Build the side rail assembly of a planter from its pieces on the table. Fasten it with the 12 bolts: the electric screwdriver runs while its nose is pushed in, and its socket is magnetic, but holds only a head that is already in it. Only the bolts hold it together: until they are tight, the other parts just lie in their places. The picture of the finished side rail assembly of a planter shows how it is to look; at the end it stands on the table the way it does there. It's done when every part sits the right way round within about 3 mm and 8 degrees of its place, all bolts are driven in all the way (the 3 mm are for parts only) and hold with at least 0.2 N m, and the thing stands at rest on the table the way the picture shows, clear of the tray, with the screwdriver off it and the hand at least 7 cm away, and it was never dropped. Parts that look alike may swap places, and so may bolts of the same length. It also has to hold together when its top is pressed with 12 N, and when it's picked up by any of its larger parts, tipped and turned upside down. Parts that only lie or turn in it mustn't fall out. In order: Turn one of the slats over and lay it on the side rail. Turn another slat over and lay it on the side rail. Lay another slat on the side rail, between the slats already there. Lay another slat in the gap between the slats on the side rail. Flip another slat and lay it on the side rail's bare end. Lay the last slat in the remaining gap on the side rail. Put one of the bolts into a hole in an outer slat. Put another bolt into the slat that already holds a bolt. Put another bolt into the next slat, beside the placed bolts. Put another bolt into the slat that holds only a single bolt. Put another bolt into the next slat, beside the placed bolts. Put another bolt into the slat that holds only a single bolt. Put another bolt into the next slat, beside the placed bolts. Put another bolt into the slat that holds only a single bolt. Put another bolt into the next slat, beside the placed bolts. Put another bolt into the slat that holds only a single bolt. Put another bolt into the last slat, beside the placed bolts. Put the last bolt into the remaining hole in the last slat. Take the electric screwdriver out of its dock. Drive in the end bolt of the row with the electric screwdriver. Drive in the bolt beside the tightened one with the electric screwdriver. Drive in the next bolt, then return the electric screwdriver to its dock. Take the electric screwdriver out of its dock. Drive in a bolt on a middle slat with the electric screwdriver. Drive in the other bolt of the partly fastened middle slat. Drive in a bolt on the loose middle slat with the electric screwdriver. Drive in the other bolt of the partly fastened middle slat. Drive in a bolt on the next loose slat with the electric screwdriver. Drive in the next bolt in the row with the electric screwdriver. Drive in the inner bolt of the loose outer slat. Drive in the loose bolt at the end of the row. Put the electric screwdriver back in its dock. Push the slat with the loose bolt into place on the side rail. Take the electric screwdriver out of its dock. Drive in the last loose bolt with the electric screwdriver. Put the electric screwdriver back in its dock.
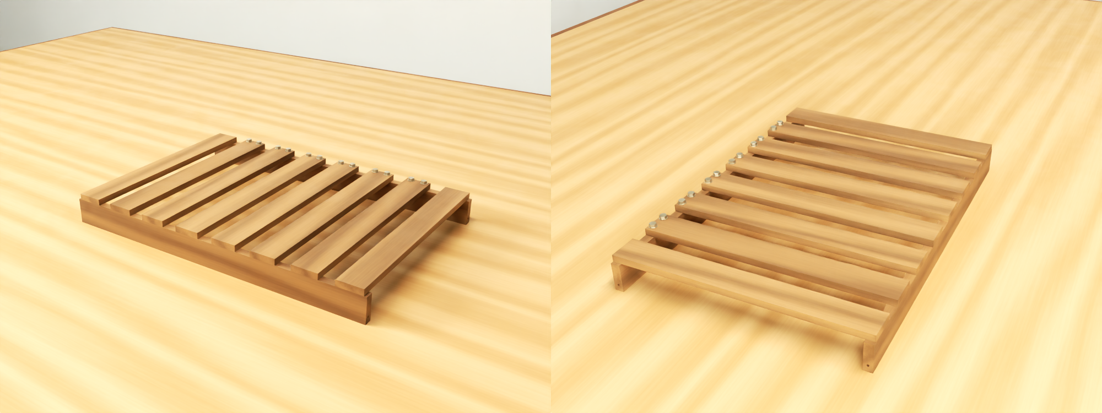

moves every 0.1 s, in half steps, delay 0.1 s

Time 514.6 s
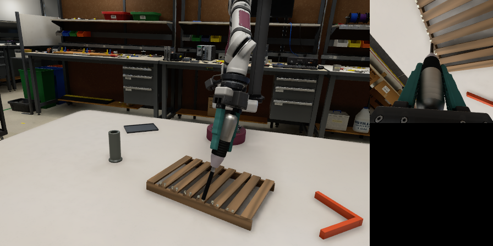C518 R524565401486595472583526549035

R470488485511500477500
R472496486511500480500
R474498489510500481500
R480498495505502486500
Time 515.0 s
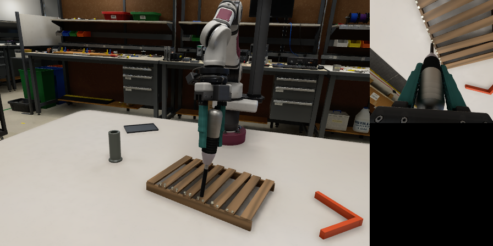C518 R518563398503598482586507551035

R484500496504502490500
hold
hold
hold
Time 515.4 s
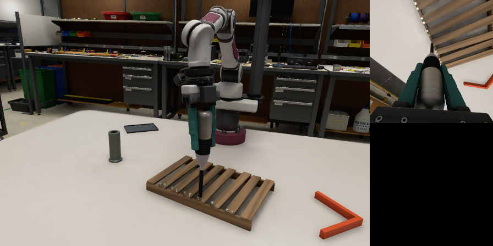C518 R515564397509598485587500550036

hold
hold
hold
hold
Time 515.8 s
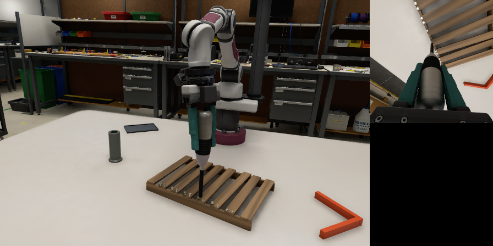C518 R515564397509598484587500550036

hold
hold
hold
hold
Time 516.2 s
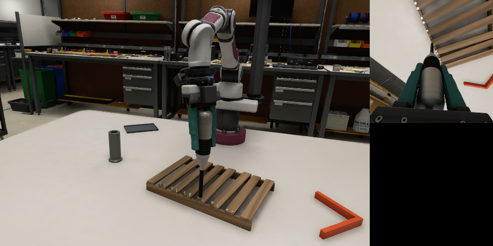C518 R515564397509598484587500550036

hold
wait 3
R497498503
R494500506
R494500506
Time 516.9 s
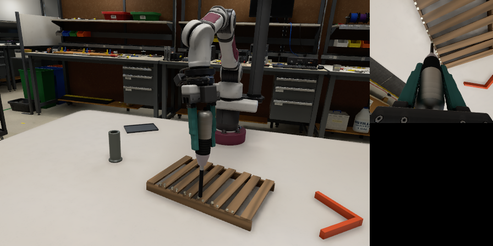C518 R515564397509598484587500550036

R497500506
R499500504
R497500503
R499500501
